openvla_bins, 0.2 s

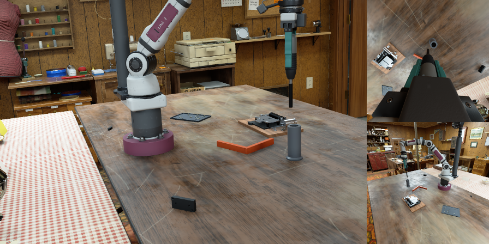R 306 -172 1266, 5 96 26, -43 26 -87, 33. Camera 450, -7 -97 -25

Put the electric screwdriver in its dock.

129 144 116 130 137 130 73
